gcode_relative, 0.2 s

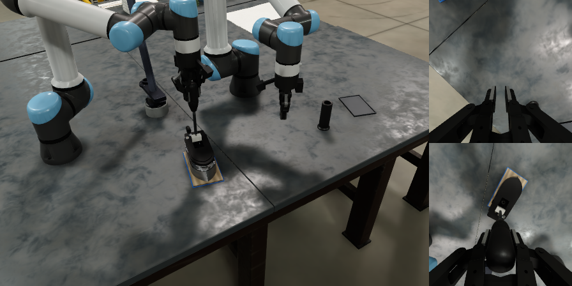R 359 15 266, 1 -1 -100, 26 -97 1, 35. L 500 284 171, 0 -1 -100, -82 57 0, 16. Camera 1306 -400 865, -70 36 -62, 49 87 -5

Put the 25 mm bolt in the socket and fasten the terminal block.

T1 G91 G1 X0.0 Y0.0 Z-2.0 A0.0 B0.0 C0.0 S0.0
